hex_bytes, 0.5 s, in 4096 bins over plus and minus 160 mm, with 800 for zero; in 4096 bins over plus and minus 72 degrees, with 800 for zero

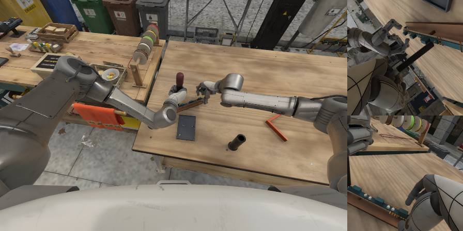R 155 643 515, -24 97 -10, -40 -1 92, 21, tips 15 25 122, 17 77 123, 7 47 80, -11 43 71. L -6 539 520, -35 8 93, -93 -13 -34, 0, tips 24 -69 112, 22 -45 68, 6 -43 69, -11 -41 63. Base. Head 0 58. Camera 680, 0 85 53, 100 0 0

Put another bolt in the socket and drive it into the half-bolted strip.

800800800800800800CD980080080080080080080080080080080080080C7F77FA800800800FFF800800800800800800800800800800800800800800800800800
